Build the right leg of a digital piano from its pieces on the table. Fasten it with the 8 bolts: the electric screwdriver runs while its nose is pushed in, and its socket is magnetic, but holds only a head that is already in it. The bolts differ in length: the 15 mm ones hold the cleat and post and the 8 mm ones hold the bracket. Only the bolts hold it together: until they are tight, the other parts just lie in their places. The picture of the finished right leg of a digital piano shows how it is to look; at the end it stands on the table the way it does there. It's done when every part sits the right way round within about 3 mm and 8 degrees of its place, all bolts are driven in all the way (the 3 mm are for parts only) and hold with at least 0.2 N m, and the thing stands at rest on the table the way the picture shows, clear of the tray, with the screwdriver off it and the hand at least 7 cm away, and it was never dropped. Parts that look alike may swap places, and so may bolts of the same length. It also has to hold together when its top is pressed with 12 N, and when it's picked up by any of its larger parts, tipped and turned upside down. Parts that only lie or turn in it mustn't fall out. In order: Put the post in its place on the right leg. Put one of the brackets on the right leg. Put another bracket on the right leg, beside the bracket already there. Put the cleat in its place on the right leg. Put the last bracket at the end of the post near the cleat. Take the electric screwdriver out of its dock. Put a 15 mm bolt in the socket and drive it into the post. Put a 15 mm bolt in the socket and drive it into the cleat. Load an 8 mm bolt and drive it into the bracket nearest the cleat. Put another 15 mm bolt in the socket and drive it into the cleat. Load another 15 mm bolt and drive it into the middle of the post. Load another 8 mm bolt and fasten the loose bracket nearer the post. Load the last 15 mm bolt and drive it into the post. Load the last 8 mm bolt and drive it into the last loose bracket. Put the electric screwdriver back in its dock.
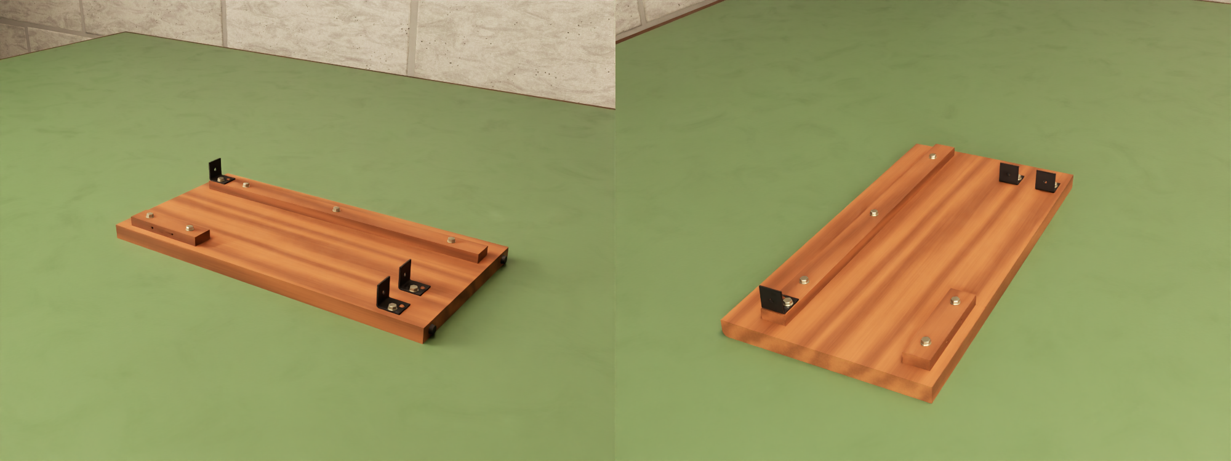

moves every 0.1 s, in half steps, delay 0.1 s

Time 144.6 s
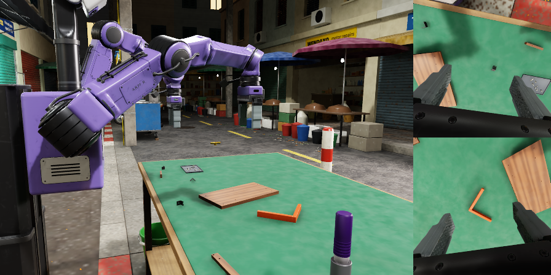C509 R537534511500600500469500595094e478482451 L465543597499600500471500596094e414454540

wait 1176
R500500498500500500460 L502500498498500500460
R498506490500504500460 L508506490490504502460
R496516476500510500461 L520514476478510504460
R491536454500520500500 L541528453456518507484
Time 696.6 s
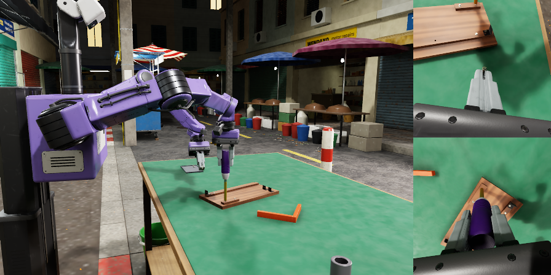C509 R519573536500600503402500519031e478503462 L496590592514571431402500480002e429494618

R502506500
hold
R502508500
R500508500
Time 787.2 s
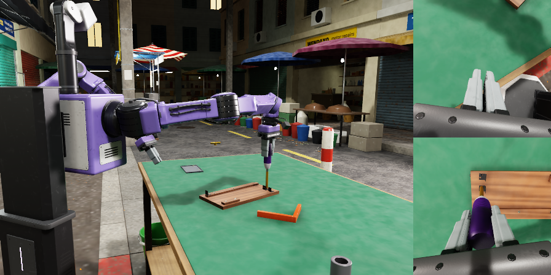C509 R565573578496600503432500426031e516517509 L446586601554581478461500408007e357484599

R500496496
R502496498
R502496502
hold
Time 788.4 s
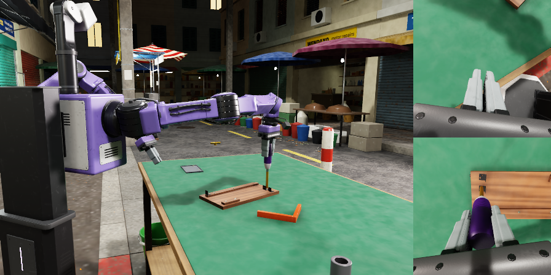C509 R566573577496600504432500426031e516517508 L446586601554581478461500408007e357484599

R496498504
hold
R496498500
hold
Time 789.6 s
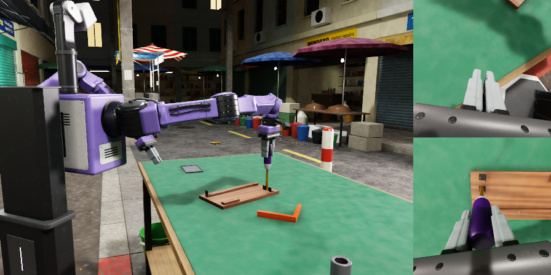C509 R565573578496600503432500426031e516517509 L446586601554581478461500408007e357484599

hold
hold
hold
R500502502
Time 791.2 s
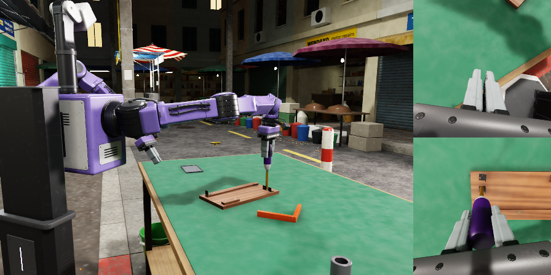C509 R565574578497600503432500427031e516517509 L446586601554581478461500408007e357484599

R500510498
hold
R502508500
R500510502
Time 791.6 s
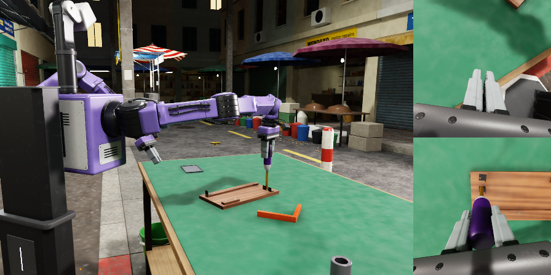C509 R565574577497600504432501427031e516517508 L446586601554581478461500408007e357484599

hold
hold
hold
hold
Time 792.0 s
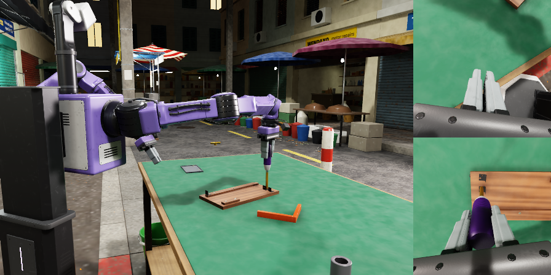C509 R565574577497600503432501427031e516517508 L446586601554581478461500408007e357484599

hold
hold
hold
hold
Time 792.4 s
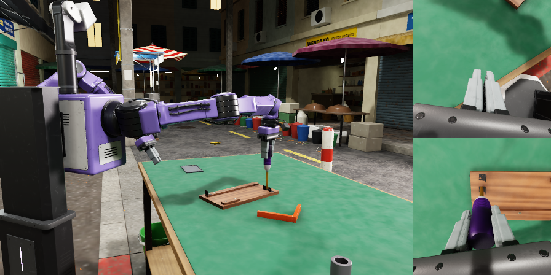C509 R565574577497600503432501427031e516517508 L446586601554581478461500408007e357484599

hold
hold
hold
R500508500
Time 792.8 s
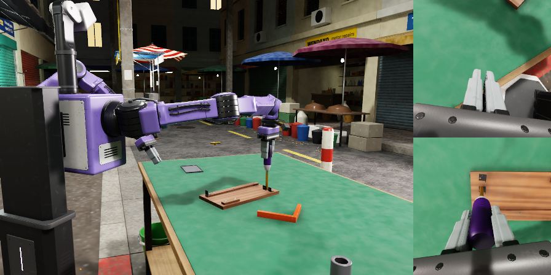C509 R565575577497600503432501427031e516518508 L446586601554581478461500408007e357484599

hold
R500508502
hold
hold
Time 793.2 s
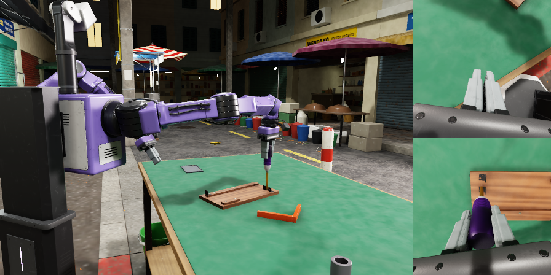C509 R565575577497600503432500427031e516518509 L446585601554581478461500408007e357484599

hold
hold
R500508502
hold
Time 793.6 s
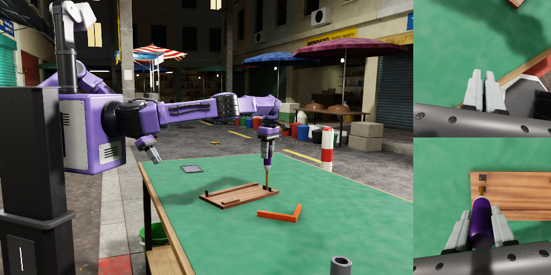C509 R565575578497600503432500427031e516518509 L446586601554581478461500408007e357484599

hold
R500508502
hold
hold
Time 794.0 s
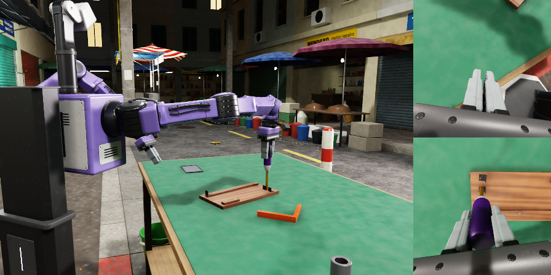C509 R565575578497600503432500426031e516518509 L446585601554581478461500408007e357484599

R500508502
hold
hold
hold
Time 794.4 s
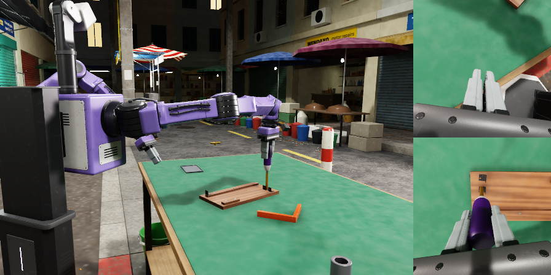C509 R565575578497600503432500427031e516518509 L446585601554581478461500408007e357484599

hold
hold
R500508500
R502506500
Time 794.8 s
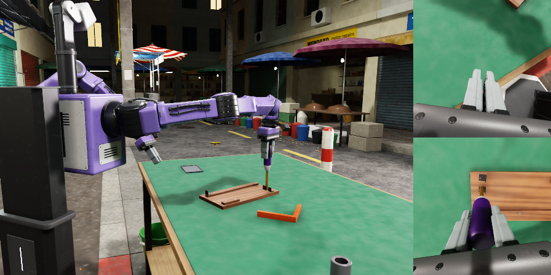C509 R565575578497600503432500427031e516518509 L446585601554581478461500408007e357484599

R502502500
R502496500
hold
hold
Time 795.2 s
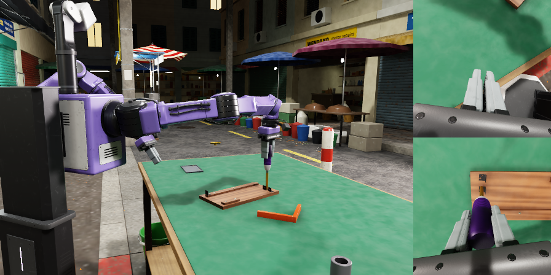C509 R565574577496600503432500427031e516517509 L446586601554581478461500408007e357484599

hold
hold
hold
hold
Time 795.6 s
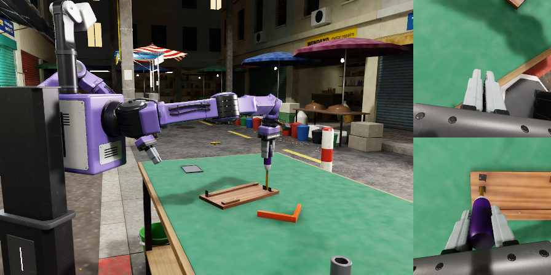C509 R565574577496600503432500427031e516517509 L446586601554581478461500408007e357484599

hold
hold
hold
hold
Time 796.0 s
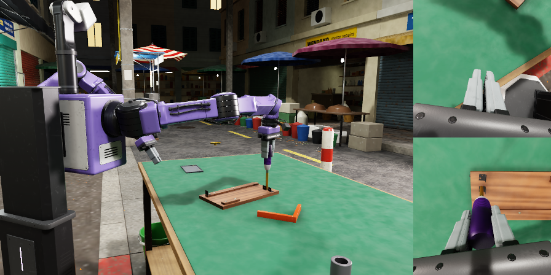C509 R565574577496600503432500427031e516517509 L446586601554581478461500408007e357484599

hold
R496500504498500496500
R490500510494500492500
R480502520486500484500e498498512
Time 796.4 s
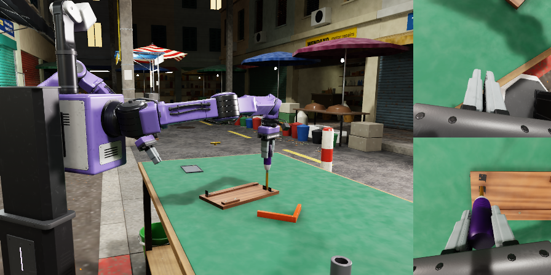C509 R565574578497600503432500427031e516517509 L446586601554581478461500408007e357484599

R472504528480500478500
R467506535476500472500
R467508537474500470500
R465512537474500470500
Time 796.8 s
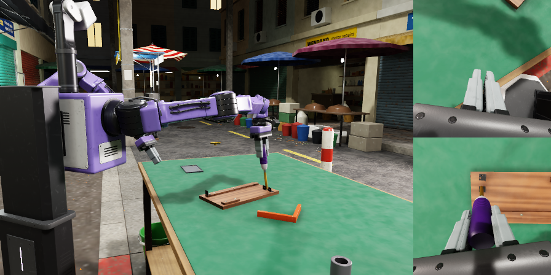C509 R560575583512599488432500427031e515516514 L446586601554581478461500408007e357484599

R465512537474500470500
R465508535476500472500
R468500530482498476500
R476488522488498484500
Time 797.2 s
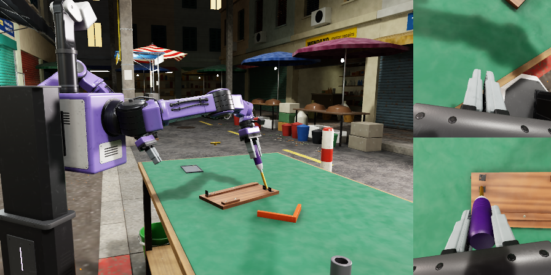C509 R554577588528592474432500427031e512514523 L446586601554581478461500408007e357484599

R484482512
hold
R496492502
hold
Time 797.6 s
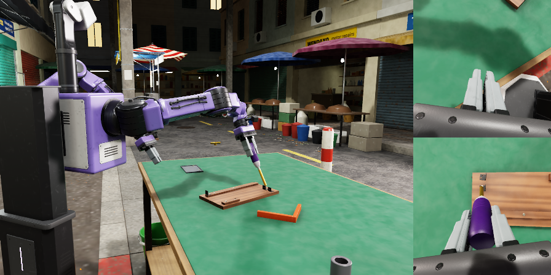C509 R552575590531591472432500426031e511513526 L446586601554581478461500408007e357484599

hold
hold
hold
hold
hold
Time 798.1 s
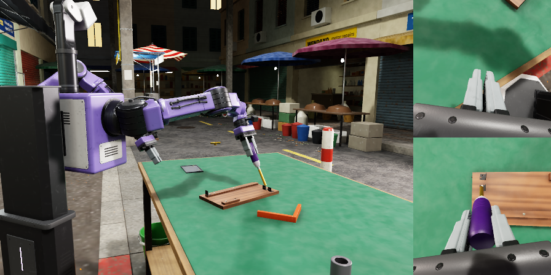C509 R552575590531591472432500426031e510513526 L446586601554581478461500408007e357484599

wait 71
R500492500 L494500502
R498484502 L486500508502502502500
R490472504 L466500521504502506500
R472462506502500502500 L440500533508504510500
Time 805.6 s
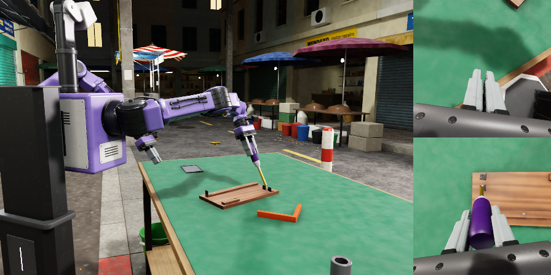C509 R552574590531591472432500426031e510512526 L445586602553582478461500408007e356483599

R448456509504500506500e502482486 L415500543510506516500
R422452511508500510500 L395502552512508518500
R400454510512500514500 L383502556514510522500
R384458508514500516500 L379502560514510522500
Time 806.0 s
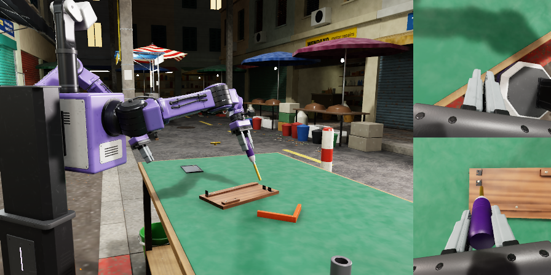C509 R546568592529592474432500426031e511510524 L434586608547586480458502409007e352479598

R372462508514500518500 L377500560514510524500
R366464508514500518500e500478474 L377498562514510524500
R362464510514500518500 L375496564514510524500
R360462510514500518500 L371500564514510524500
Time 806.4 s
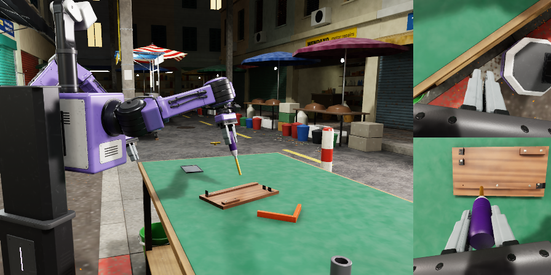C509 R526562593521596482432501426031e511505519 L414586618535593485453504412007e346474595

R360458512514500518500 L369500564514512526500
R360458512514500518500e494478494 L369504564512512526500e476486492
R362458510514500518500 L369502564512512526500
R362458510516500520500 L369502564512510526500
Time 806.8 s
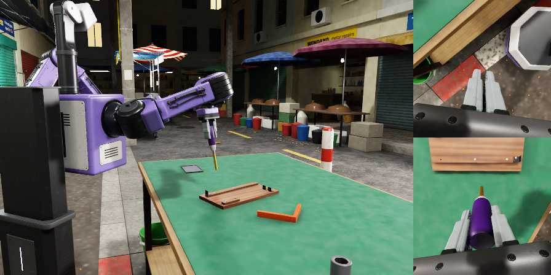C509 R503556595511599490433500426031e510501517 L393586628521597491447504415007e341471592

R368460510514500518500 L377498560512510524500
R376466508514500516500 L389496554510510524500
R398472506512500514500e492488510 L411496543508508520500
R424478505 L436498533506506516500
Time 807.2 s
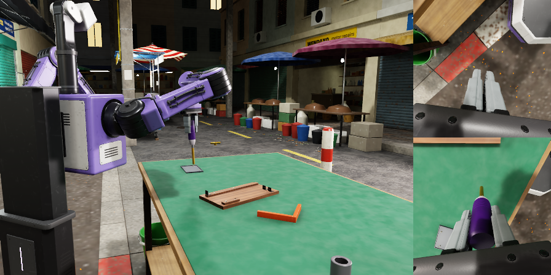C509 R479549596501600499432500426031e508496517 L370586639507600497441501419007e338470591

R454486503504500508500 L462498521
L482500510
hold
hold
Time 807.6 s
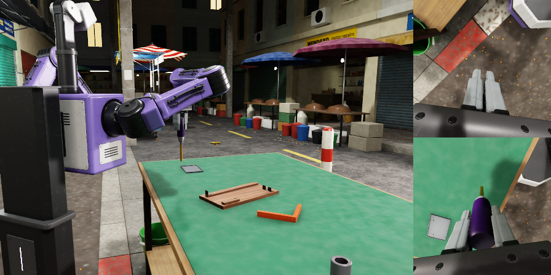C509 R472547597497600502432500426031e508496518 L364586642502600499440500420007e338470591

L500500500502500500500
hold
hold
hold
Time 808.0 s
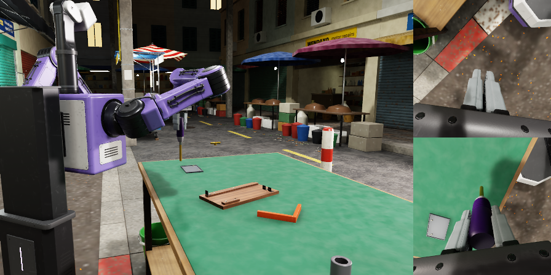C509 R472547597497600502432499426031e508496518 L364586642501600499440500420007e338470591

hold
R500498498502502500500 L502500500 B500500496
R504498494 L508500500500502500500 B500500490
R514498486502504500500 L522498502500506500500 B500500481
R522498476500506500500 L534498501500508500500 B500500472
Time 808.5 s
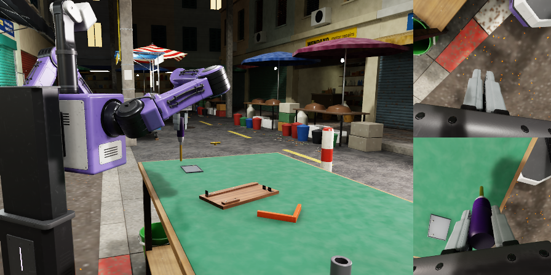C509 R473547595497600503431500428031e509496514 L367586643501600499438500421007e341470592

R530498470500510500500 L544498501500510500500e516510508 B500500463
R529498466500510500500 L548500499500510500500 B500500456
R527498466500510500500 L546500499500508500500 B500500450
R521498466500508500500 L544500497500508500500 B500500443
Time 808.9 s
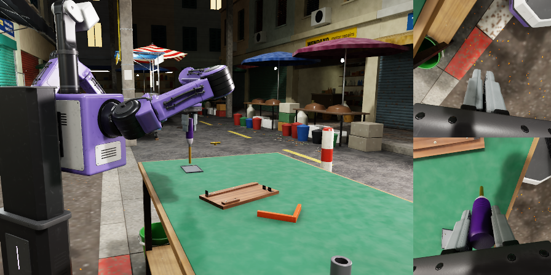C509 R485547582497600504422500438031e510497499 L385586643501600499428500431007e351471596

R519498466500508500500 L540498495500508500500 B500500436
R517498466500508500500 L540498491500508500500 B500500430
R516498468498508500500 L536498489500508500500 B500500426
R510496470500508500500 L532500490500508500500 B500500422
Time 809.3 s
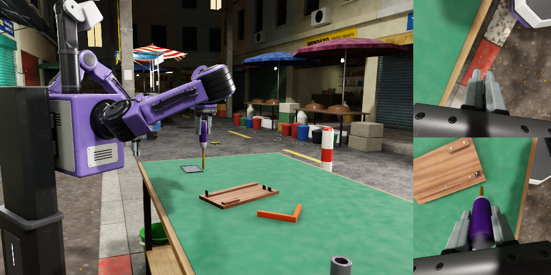C509 R500547556498600504410500457031e507499470 L417586639501600499414500449007e371473600

R508496474 L528500490 B500500418
R504498478500506500500 L522500490500506500500 B500500415
R502498480 L518498490 B500500413
R500498484 L514498490 B500500412
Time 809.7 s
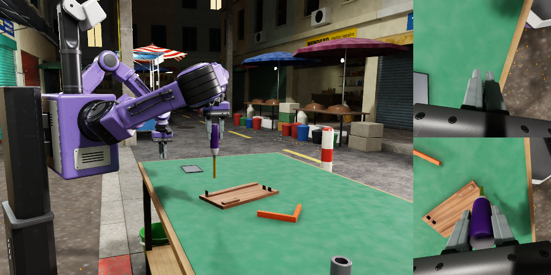C509 R510547519499600505401500486031e490500430 L455586622500600498403500477007e403474597

R500498488500502500500 L508500492500502498500 B500500412
Re500510496 L504500496 B500500413
R498498498 B500500414
R498496504 L498498502 B500500416
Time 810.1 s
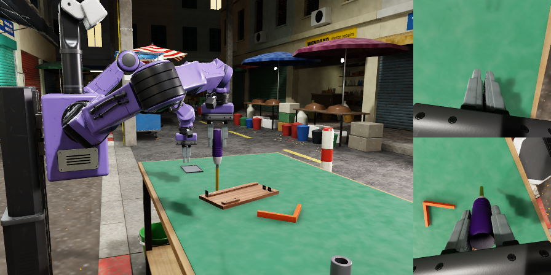C509 R509547484500600505401500513031e467502404 L484586599500600498400500503007e425475588

R500496506 L494498506 B500500419
R502496512500498500500 L490500510500498500500 B500500423
R504498516500496500500 L488500516500496500500 B500500428
R506498520500494500500 L488500520500494500500 B500500433
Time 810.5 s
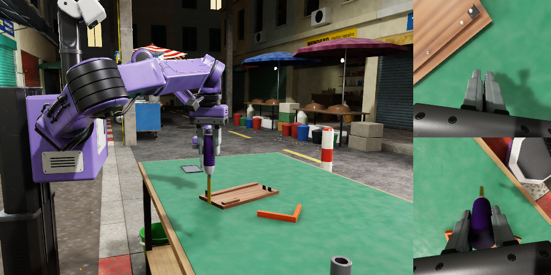C509 R502547460501600505405500532031e450502391 L500586577500600498403500523007e439474580

R508498524500494500500 L486500524500494500500 B500500439
R510498528500494500500 L486500528500494500500 B500500446
R512498530500494500500 L484498532500494500500 B500500453
R516498532500492500500 L485500536500492500500 B500500460
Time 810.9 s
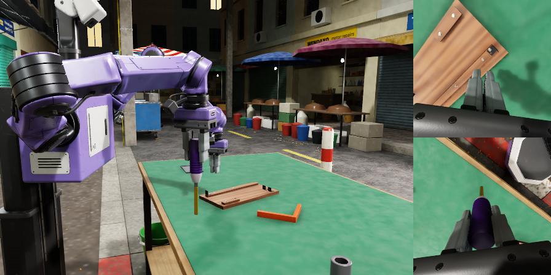C509 R494547441502600504412499547031e428500382 L510586556500600499408500538007e452473569

R519498534500492500500 L485500538500492500500 B500500468
R521498536500490500500 L485500542500490500500 B500500477
R521498538500490500500 L485500544500490500500e490490526 B500500485
R523498540500490498500 L483500546500490500500
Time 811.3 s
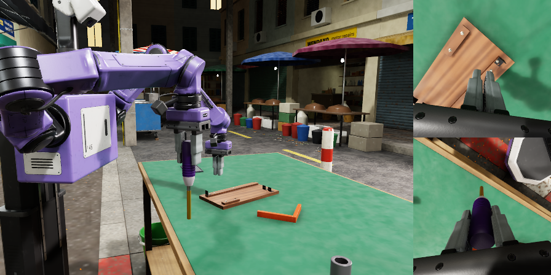C509 R491547436501600504413499550031e424497383 L512586552500600499409500541007e455472566

R521496538500490498500 L483500544500492500500
R519498534 L485500538500492500500
R512498524500494500500 L488500528
R508498514 L492500516
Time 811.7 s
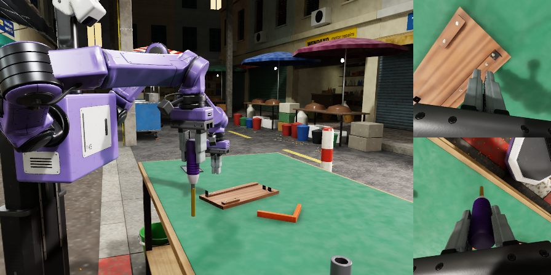C509 R494547442502600504411500546031e428496386 L510586558500600498407500537007e453470570

hold
hold
hold
L500498502500498500500
hold
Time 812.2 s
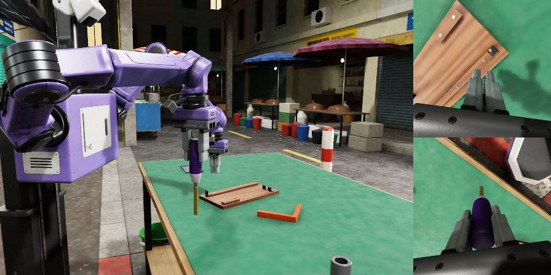C509 R495547443502600504411499545031e429495387 L509586559500600499407500537007e453470570

hold
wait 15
R500498502
R498500512502500500500 L496500510
R496500526506500500500 L494502524
